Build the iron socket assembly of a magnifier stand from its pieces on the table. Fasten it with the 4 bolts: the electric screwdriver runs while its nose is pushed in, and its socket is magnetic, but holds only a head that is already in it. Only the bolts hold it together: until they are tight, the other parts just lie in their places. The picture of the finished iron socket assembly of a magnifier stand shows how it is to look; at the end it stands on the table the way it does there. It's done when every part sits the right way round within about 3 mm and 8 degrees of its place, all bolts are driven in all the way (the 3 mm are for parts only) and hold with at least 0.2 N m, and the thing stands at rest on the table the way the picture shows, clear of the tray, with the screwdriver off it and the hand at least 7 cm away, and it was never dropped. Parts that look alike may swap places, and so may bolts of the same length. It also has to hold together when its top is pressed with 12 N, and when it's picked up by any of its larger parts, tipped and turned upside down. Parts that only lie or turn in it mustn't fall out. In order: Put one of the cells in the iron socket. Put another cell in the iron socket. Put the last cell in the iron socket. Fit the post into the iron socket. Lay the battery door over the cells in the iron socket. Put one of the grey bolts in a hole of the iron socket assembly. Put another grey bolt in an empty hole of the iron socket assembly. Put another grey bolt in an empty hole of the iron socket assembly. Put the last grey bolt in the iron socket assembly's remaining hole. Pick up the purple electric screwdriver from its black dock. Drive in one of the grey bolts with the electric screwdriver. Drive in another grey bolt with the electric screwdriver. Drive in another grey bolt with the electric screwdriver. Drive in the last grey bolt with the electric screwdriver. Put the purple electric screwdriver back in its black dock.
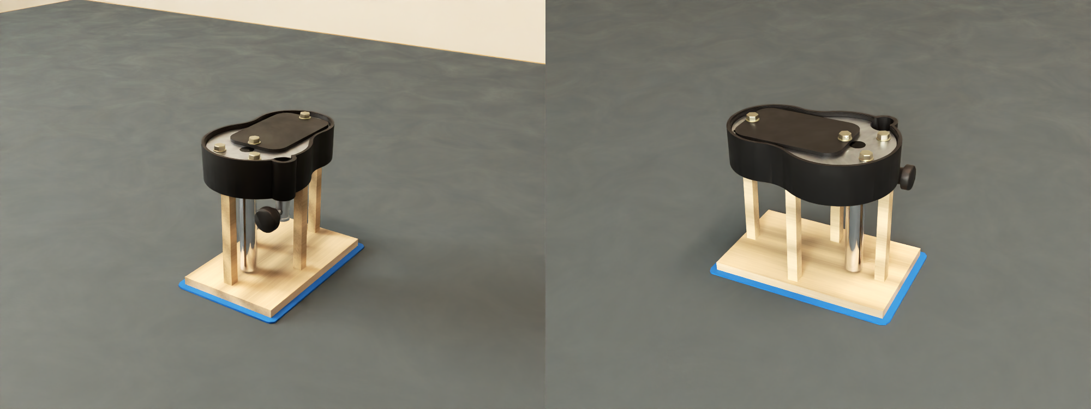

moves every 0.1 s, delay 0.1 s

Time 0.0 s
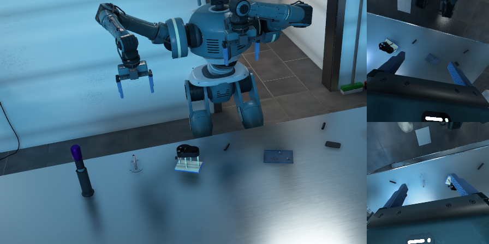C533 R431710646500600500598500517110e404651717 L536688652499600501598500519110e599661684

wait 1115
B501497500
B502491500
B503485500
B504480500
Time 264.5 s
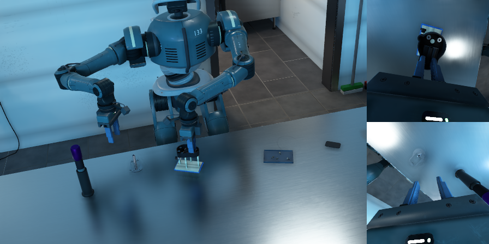C533 R409737614500600499469499405044e361696668 L482757608500600499529501596013e539698657

L501498500
L501495500
L501493499
L500495499
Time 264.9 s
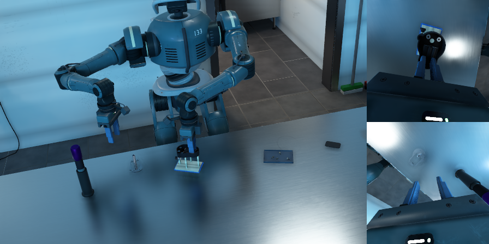C533 R409737614500600499469499405044e361696668 L483756608500600500529501596013e540697657

L500498500
hold
L501500500500500500487
hold
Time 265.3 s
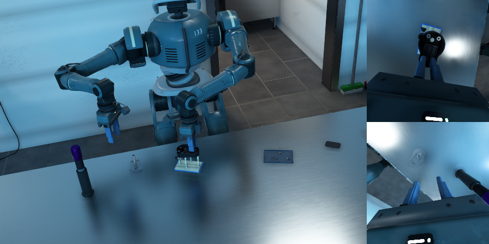C533 R409737614500600499469499405044e361696668 L483755608500600499529501596013e540696657

hold
hold
L499500500
L497500499498500501500
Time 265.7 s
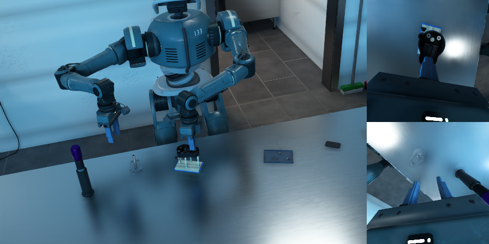C533 R409737614500600499469499405044e361696668 L483755608500600499529501596000e540696657

L496500498495500502500
L496502498494500502500
L496504498495500502500
L497506499
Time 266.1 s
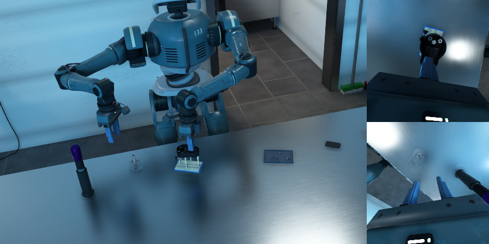C533 R409737614500600499469499405044e361696668 L481756608497600493529508595000e541696657

L499507500
L498504500
L498501500
L498502500
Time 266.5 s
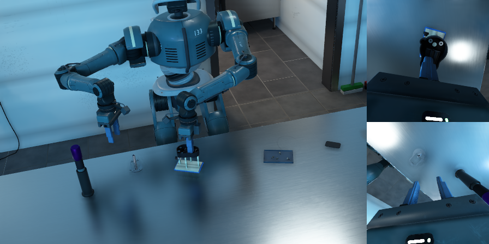C533 R409737614500600499469499405044e361696668 L480757607497600491529509595000e541698658

hold
L498502500500500500500
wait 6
L498501500
L498498500
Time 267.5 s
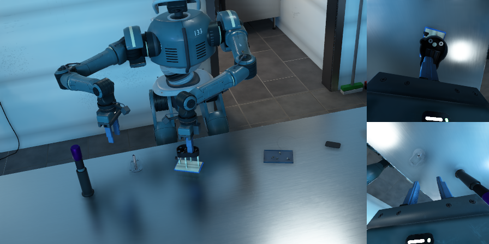C533 R409737614500600499469499405044e361696668 L480757607497600492529509595000e541697658

L498493500
L499486500
L500483500
L500485500
